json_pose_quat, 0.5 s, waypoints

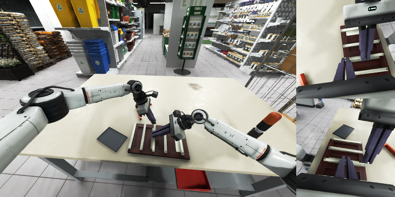R 471 -6 38, 3 75 -67, 100 -3 0, 7. L 551 0 53, -2 -39 -92, -100 3 0, 6. Base. Head 4 38. Camera 156 6 538, 79 6 -61, 7 -100 0
{"right": {"position": [0.471, -0.006, 0.038], "rotation": [0.283, -0.656, -0.634, -0.294], "gripper": 0.007}, "left": {"position": [0.551, 0.000, 0.053], "rotation": [0.143, 0.681, -0.705, 0.136], "gripper": 0.006}, "base": [0.000, 0.000, 0.000], "head": [0.070, 0.662]}

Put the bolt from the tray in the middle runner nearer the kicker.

{"right": {"position": [0.471, -0.006, 0.035], "rotation": [0.282, -0.657, -0.635, -0.291], "gripper": 0.009}, "left": {"position": [0.551, 0.001, 0.046], "rotation": [0.143, 0.682, -0.704, 0.137], "gripper": 0.000}, "head": [0.069, 0.662]}
